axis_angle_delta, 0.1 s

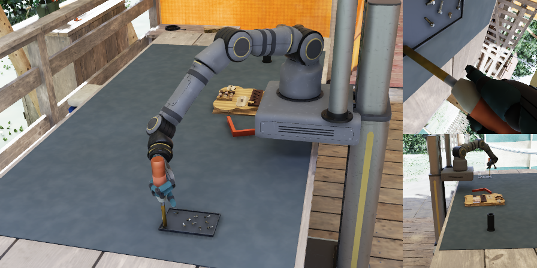R 374 568 119, 38 84 -39, -92 38 -10, 0, tips 57 79 66, 17 27 69, 4 20 58. Base. Camera -47 1532 831, 25 -85 -46, -97 -26 -4

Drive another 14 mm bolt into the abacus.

position: 0.1 0.1 0.2; rotation: 0.85 -0.49 -0.19 0.6; thumb: -0.3 0.0 0.2; index: 0.0 -0.1 -0.8; middle: 0.1 0.4 -0.7
base: 0.0 0.0 0.0
